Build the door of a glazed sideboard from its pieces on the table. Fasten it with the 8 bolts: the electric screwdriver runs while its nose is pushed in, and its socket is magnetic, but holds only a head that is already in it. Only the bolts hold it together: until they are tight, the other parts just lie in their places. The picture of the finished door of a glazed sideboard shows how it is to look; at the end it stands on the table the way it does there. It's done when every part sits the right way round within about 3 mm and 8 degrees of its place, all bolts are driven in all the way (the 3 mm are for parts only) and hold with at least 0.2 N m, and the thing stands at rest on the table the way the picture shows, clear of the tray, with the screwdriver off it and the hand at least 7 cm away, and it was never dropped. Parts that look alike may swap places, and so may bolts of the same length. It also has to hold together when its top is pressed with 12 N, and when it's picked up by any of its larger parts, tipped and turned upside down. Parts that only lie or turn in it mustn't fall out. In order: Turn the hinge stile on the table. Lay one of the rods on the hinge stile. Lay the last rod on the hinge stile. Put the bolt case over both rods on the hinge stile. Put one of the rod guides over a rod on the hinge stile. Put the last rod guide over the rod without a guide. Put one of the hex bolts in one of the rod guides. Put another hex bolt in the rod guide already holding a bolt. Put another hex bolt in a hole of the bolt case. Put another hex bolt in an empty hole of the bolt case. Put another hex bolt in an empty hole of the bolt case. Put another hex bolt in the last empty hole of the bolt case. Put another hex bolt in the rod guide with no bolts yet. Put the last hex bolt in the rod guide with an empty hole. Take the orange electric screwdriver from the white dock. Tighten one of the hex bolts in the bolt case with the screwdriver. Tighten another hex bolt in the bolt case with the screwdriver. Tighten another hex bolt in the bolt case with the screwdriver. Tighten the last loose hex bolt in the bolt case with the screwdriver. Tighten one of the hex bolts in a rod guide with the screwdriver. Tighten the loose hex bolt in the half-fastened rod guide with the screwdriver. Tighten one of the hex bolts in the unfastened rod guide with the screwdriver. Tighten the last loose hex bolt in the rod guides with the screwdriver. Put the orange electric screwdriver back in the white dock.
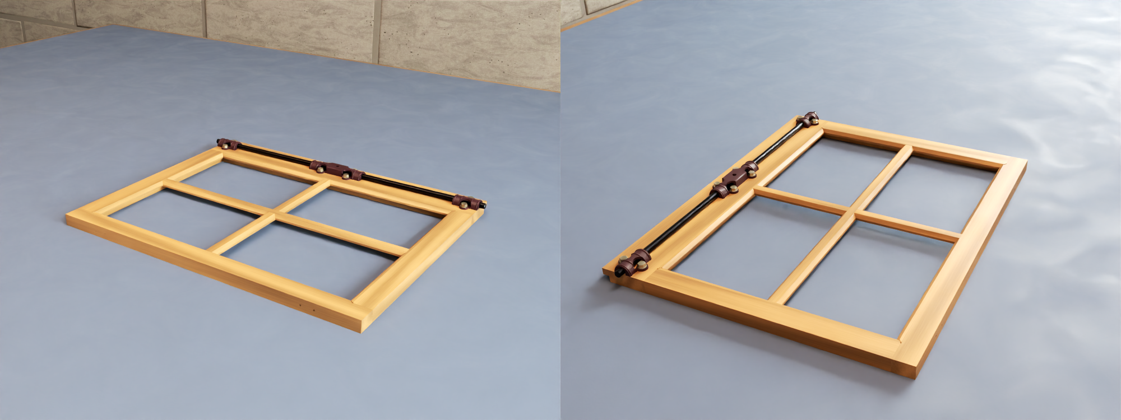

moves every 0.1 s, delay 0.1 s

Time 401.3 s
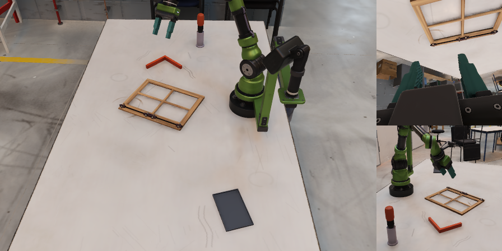C544 R469701608473585455586501450058e537638580

R528501548511500494500
R528502548510500494500
R528503548510501494500
R527504546510501494500
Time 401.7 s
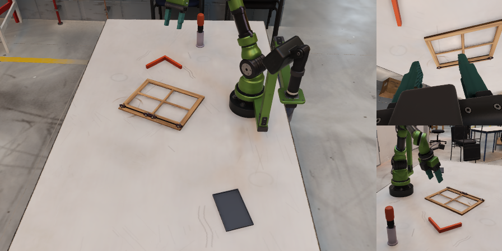C544 R481702629481593469586500449058e537641585

R527506545510501494500
R527506546509501494500
R527505546509501495500
R527505546509501495500
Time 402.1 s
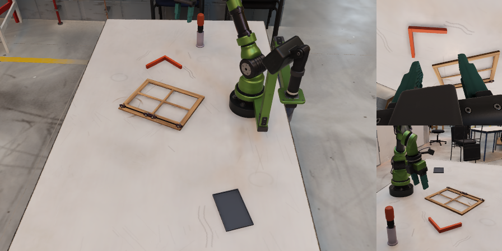C544 R493704650489598482585500448058e536645592

R526506547508500495500
R525507546507500496500
R526508544507501496500e493520521
R523508537506501497500e491520517
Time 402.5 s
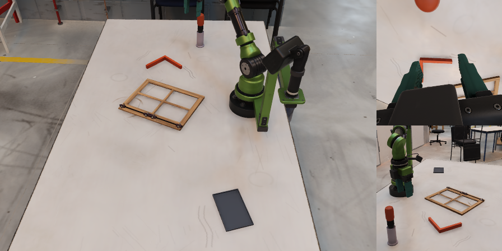C544 R505706670496600493585500447058e535653602

R518508529504500498500
R514508521503500499500e497514512
R510507514502500499500
R503505507
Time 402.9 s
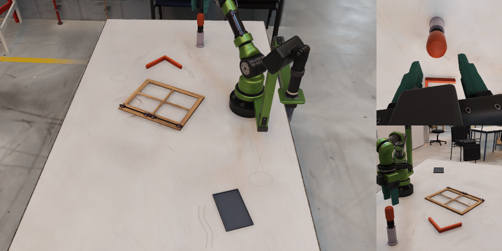C544 R512710681499600499585500447058e533659607

hold
R500500500
hold
R500500500
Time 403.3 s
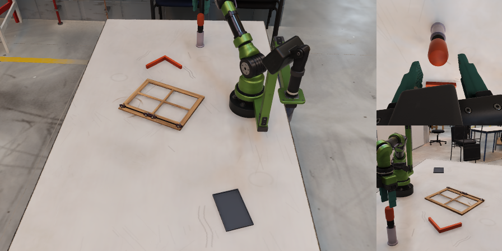C544 R513711682499600499585500447058e533660608

hold
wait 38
R500502500
R500507501501500500500
R500513502
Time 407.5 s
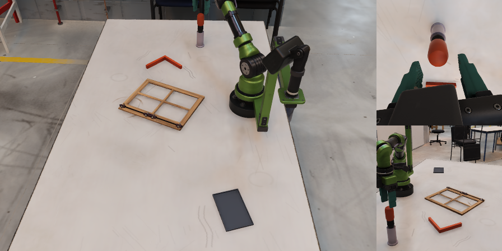C544 R513712682499600500585500447058e533660607

R500520502
R500526501500500499496
R500527501
R500526500
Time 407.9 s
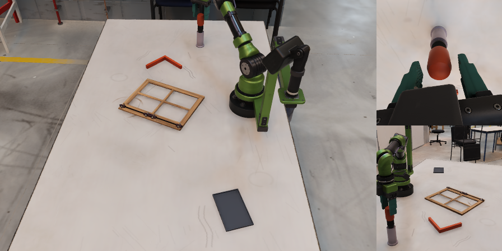C544 R513722683500600500585500447058e532661608

R500525500500500500506
R500523500
R500518500
R500512500
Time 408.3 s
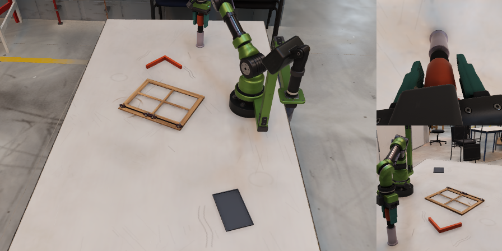C544 R513732683500600500585500447054e531662608

hold
R500501500500500501460
R500500500500500501460
R500500500500500500460
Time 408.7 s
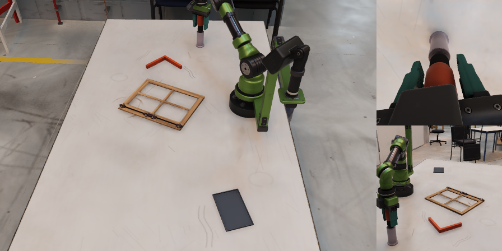C544 R513734683499600500585500447054e531662608

hold
hold
R500500500500500500460
hold
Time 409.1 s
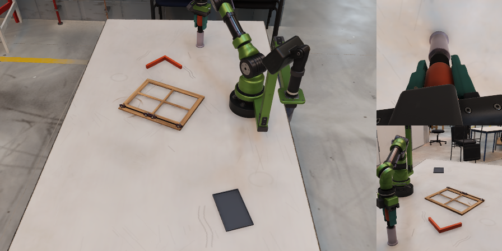C544 R513734683500600500585500447038e530662608

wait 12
R500499500
R501494500
R501487500
R501477500
R500468500
R500464500
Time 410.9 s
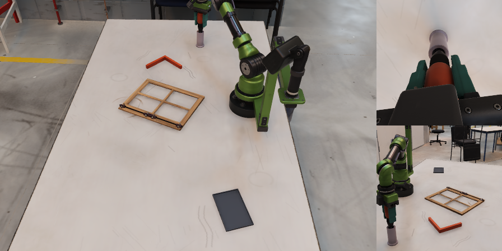C544 R513727683500600500585500447038e532661608

R500464499
R499466497
R496469493500499500500
R489478479500496500500
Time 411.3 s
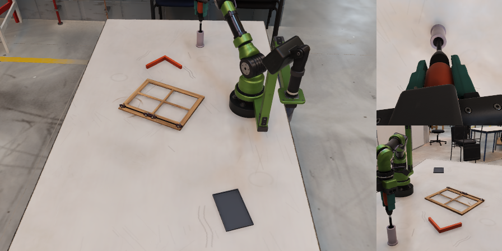C544 R513712682500600500585500447038e533659606

R482486463500492500500
R478493454500490500500
R477495452500489500500
R478496452499488500500
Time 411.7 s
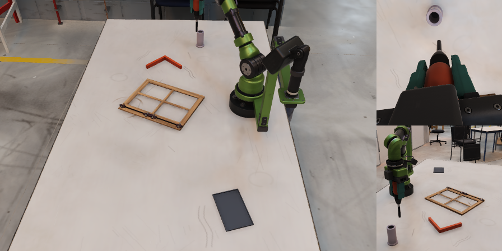C544 R505707666500600501590501457038e532646590

R480496452499486500500
R481498453500485500500
R481499454500485500500
R480500454499485499500
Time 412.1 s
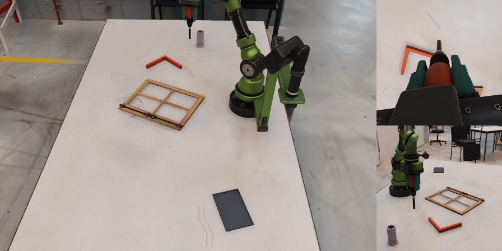C544 R496706645499600501597501478038e536638576

R480500453499484499500
R478499452500483500500
R477498452500482500500
R478500452499482500500
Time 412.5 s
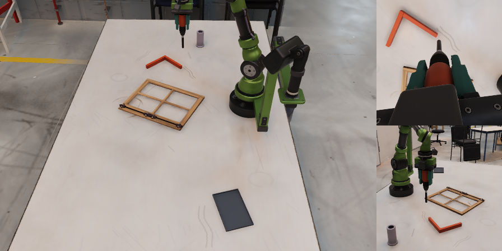C544 R487706625500600501600500502038e540634567

R479502451499482500500
R480503451500482500500
R480503451500482500500
R481504453499482500500
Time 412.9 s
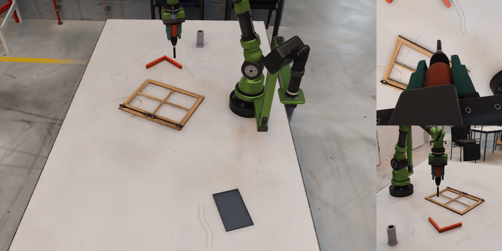C544 R478707603500600501596500529038e542633562

R481505454499482500500
R480506454500482500500
R478507454500482500500
R478507454500483500500
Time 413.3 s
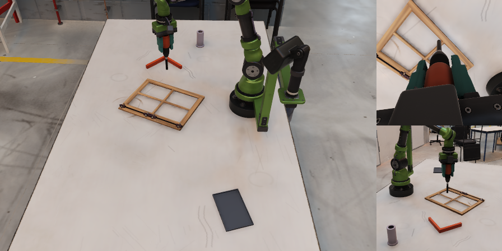C544 R469710583500600500584500554038e540633559

R479506455499484501500
R479507454499484501500
R479508453500485500500
R479509451500486500500
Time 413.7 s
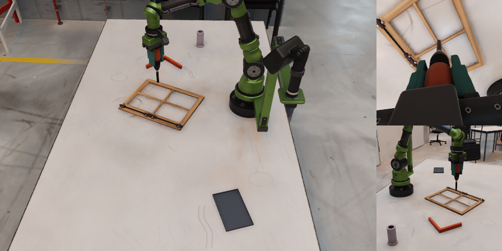C544 R460713563500600500568500573038e533635555

R479509451500487500500
R480510455500488500500
R482511459500489500500
R486514467499491501500
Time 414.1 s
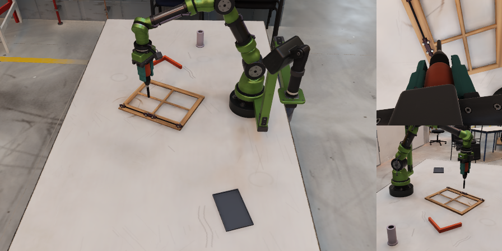C544 R451718543501600500553499585038e524640550

R490517476499494501500
R494517487500496500500
R498514495500498500500
R500508499
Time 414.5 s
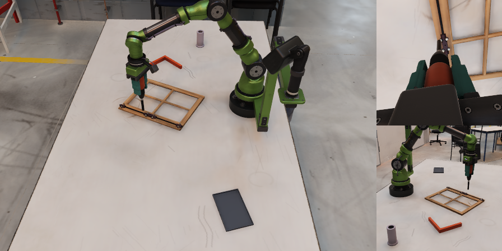C544 R447725534500600500545500589038e519643548

hold
hold
R500499501
hold
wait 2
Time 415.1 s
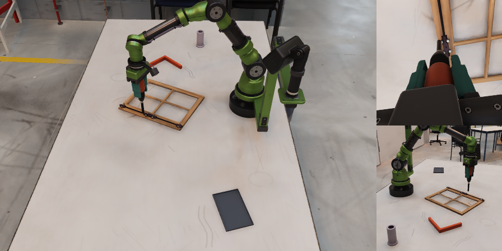C544 R447727534500600500545500589038e519643548

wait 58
R503502500
R507505501
R506506501
R504505501
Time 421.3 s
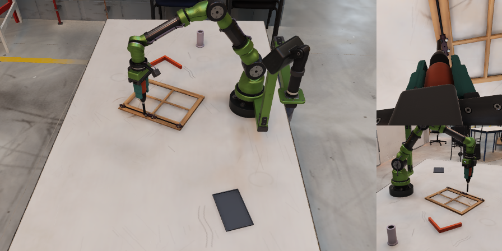C544 R449729534500600500545500589038e520642548

R502503500
hold
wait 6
R500500500
hold
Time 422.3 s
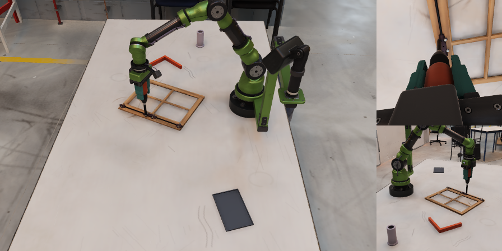C544 R450730534500600500545500589038e520642548

R500501500
R500501500
R500501500
hold
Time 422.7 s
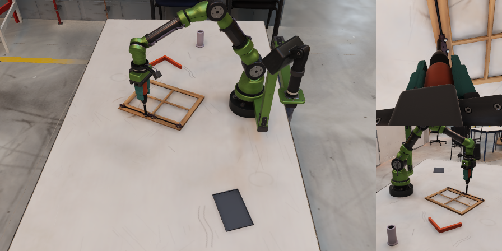C544 R450730534500600500545500589038e520642548

R499501499
hold
hold
hold
hold
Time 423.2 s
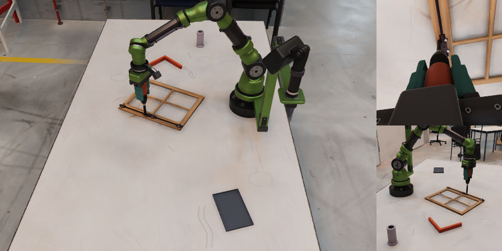C544 R449730533500600500545500589038e520643548

hold
hold
hold
hold
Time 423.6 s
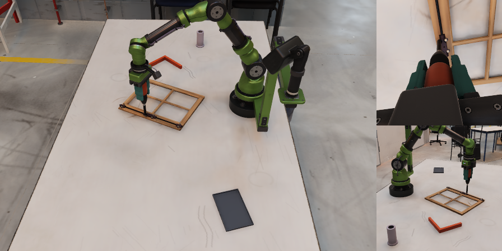C544 R449730533500600500545501589038e520643548

hold
R501500501
hold
R501500502
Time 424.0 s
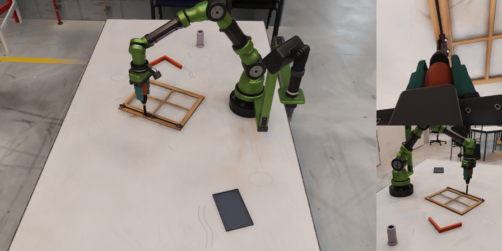C544 R449730534499600499545501589038e520642548

hold
hold
hold
hold
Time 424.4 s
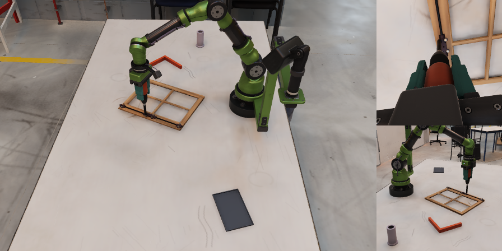C544 R450730534499600499545501589038e520642549

R500501501
hold
hold
hold
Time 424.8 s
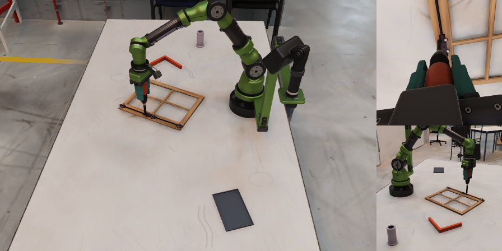C544 R449730534500600499545501589038e520642549

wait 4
R501500501
hold
hold
hold
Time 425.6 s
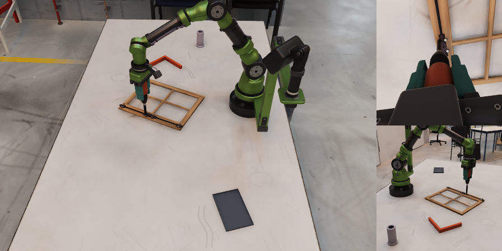C544 R450730534500600499545501589038e520642549

R500500500
hold
R500502500
hold
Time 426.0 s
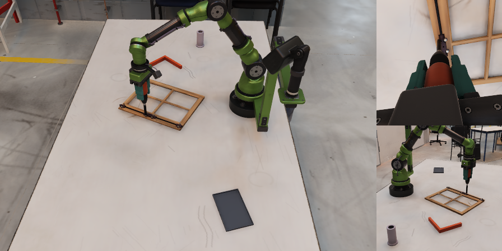C544 R450730534500600499545501589038e520642548

hold
hold
hold
hold
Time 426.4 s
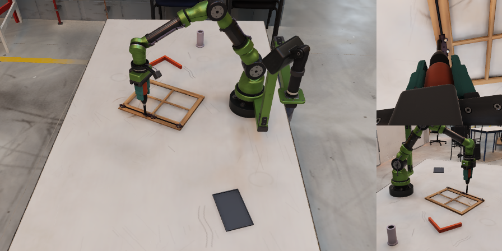C544 R449730534499600499545501589038e520642549

hold
hold
R501500501
R501499501
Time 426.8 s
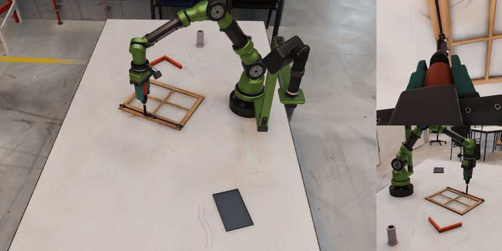C544 R449730534499600499545501589038e520642549

hold
hold
hold
R500501500
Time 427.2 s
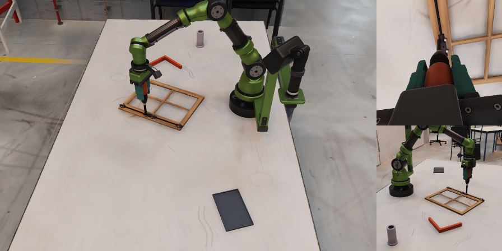C544 R450730534500600499545501589038e520642548

R500502500
hold
R500502501
hold
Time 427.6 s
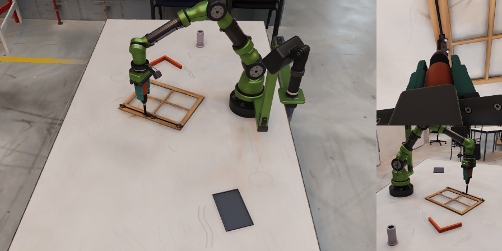C544 R449730534499600499545501589038e520642549

hold
Re501501490
hold
R501500501
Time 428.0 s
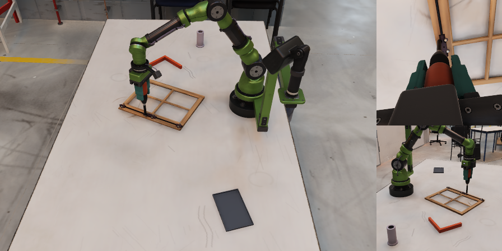C544 R449730534500600499545502589038e520642546

R501497501
R500495500
R500492499
R499490499
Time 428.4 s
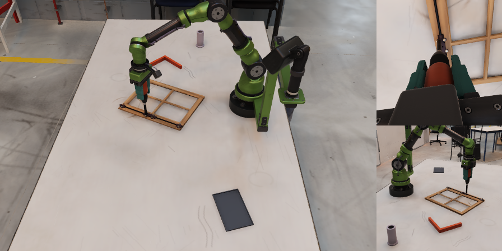C544 R450729534500600500545500589038e521642546

R497490499
R495493499500501500500
R494498499
R494501499
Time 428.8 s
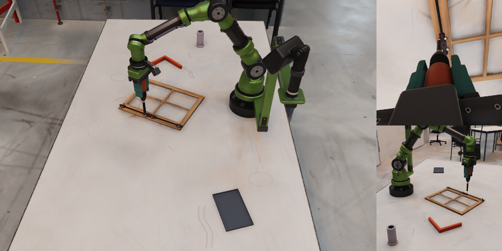C544 R448726534500600500546500589038e520643546

hold
hold
hold
hold
hold
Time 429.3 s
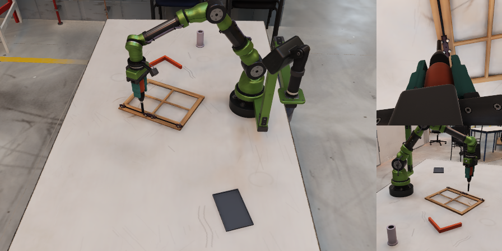C544 R447727533500600500546500589038e519643546

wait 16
R500500500
R503502500
R506504501
R505505500
R504506500
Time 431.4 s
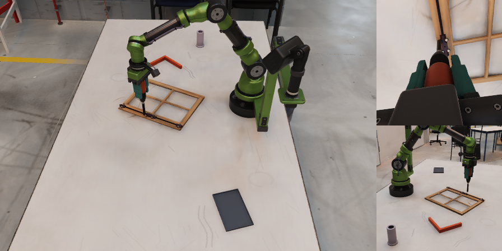C544 R449729534500600500546500589038e520643546

hold
hold
R500499500
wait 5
R500500500
hold
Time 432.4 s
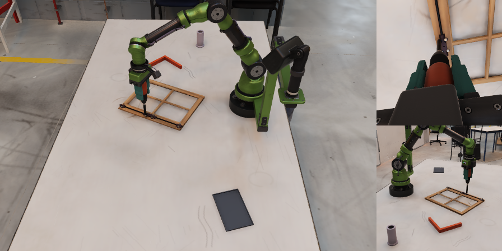C544 R449730534500600500546500589038e520643546

R500501500
R500501500
R500501500
hold
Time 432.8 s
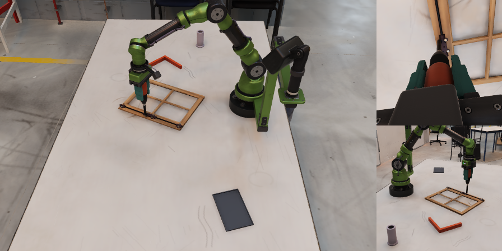C544 R449730534500600500546500589038e520643546

R499501500
R499501499
hold
hold
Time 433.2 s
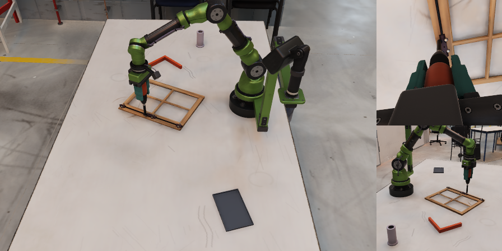C544 R449730533500600500546500589038e520643546

R500501500499500500500
hold
hold
hold
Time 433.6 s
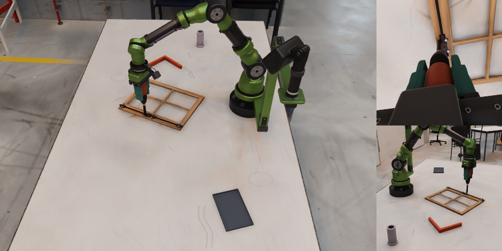C544 R449730533500600499546500589038e519643546

hold
R501501500
R501502501
hold
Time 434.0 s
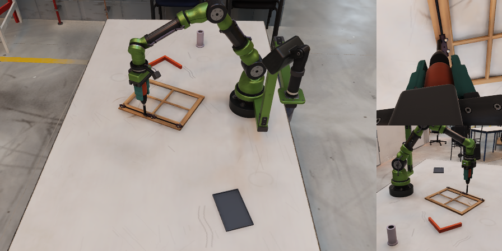C544 R449731534500600499546501589038e520643546

R502501502
hold
R502501502
hold
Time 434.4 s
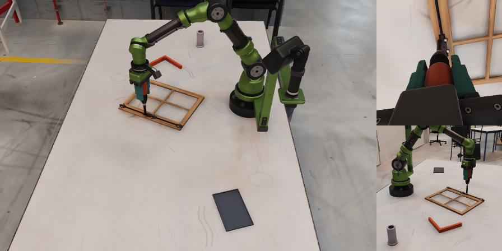C544 R449730534499600499546502589038e520642546

hold
R501502501
R501503501
hold
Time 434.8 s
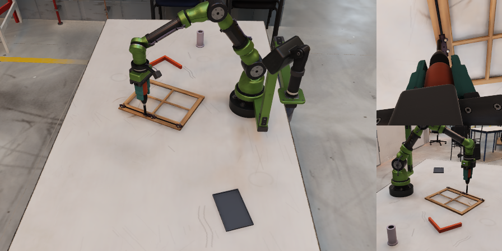C544 R449731534499600498546502589038e520642546

hold
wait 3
R501501501
R502500501
hold
